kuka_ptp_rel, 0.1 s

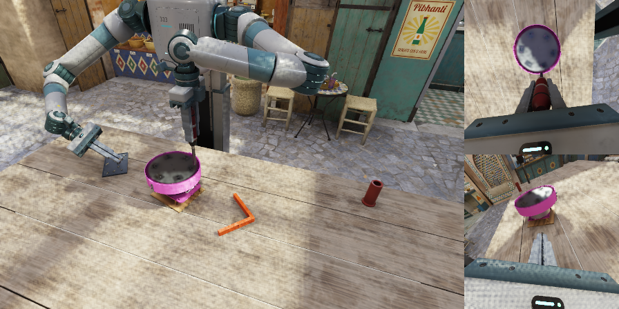R joints 42 47 -67 97 -62 47 -48, 527 -81 96, -6 88 -46, 89 -17 -43, 3. L joints 78 48 -70 119 -92 103 -20, 521 241 275, -1 0 -100, -100 0 1, 30. Torso joints 761. Base. Camera 1125 577 698, -76 -26 -59, -33 94 2

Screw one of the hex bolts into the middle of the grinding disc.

R: PTP_REL {A1 -2.56, A2 -2.19, A3 3.14, A4 -2.77, A5 2.77, A6 2.10, A7 -8.57}
R: GRIP(6.1)
L: GRIP(19.6)
